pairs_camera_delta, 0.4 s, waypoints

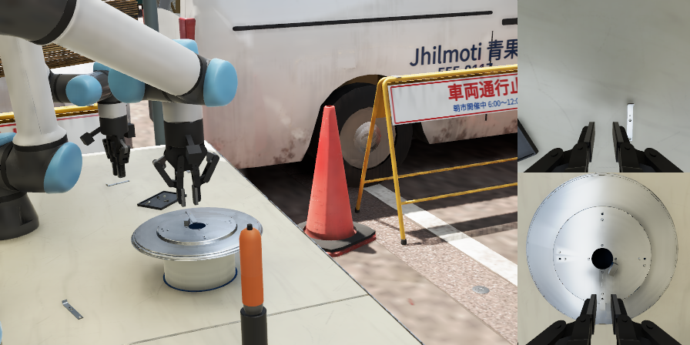R -139 40 1238, 4 96 28, -95 12 -28, 19. L -394 -14 1753, 3 95 30, -61 -22 76, 24. Camera 557, -4 -95 -30

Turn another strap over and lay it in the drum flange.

R: position x=+4 y=-22 z=-20 | L: position x=-37 y=+16 z=+28 rotation rx=+0.4 ry=-1.7 rz=-0.8
